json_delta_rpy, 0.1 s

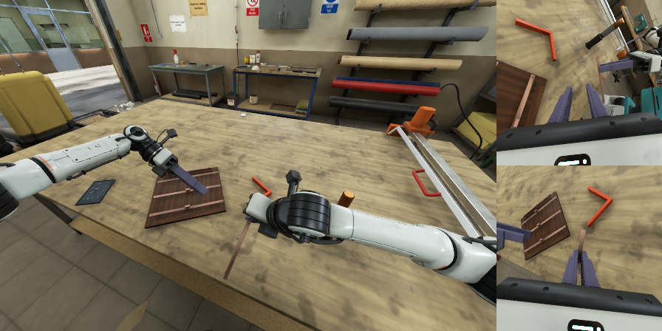R 444 64 906, 44 42 -79, -3 -87 -49, 8. L 493 239 933, -11 -78 -61, -50 -49 71, 34. Base. Camera 154 17 1341, 77 15 -62, 20 -98 0

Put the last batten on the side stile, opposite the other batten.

{"right": {"position": {"x": 16.1, "y": 17.3, "z": -3.3}, "rotation": {"roll": 4.0, "pitch": 2.2, "yaw": -5.0}, "grip": 0.00}, "left": {"position": {"x": -0.4, "y": 0.0, "z": -0.2}}}
